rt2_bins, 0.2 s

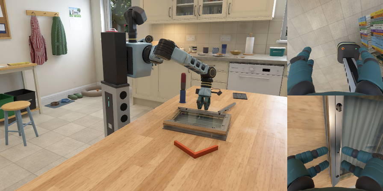R 122 -576 46, -29 -12 -95, -85 -42 31, 26, tips 19 -21 109, 19 21 109, -19 21 109, -19 -21 109. L 423 270 199, 0 0 -100, 0 -100 0, 112, tips 19 66 131, 19 -66 131, -19 -66 131, -19 66 131. Base. Camera -861 -1302 485, 59 76 -28, 79 -61 -1

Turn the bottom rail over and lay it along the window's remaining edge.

0 132 130 147 128 128 128 176 128 124 130 128 132 130 128 133 130 128 123 130 128 128 128 128 128 128 0 128 128 128 128 128 128 128 128 128 128 128 128 128 128 128
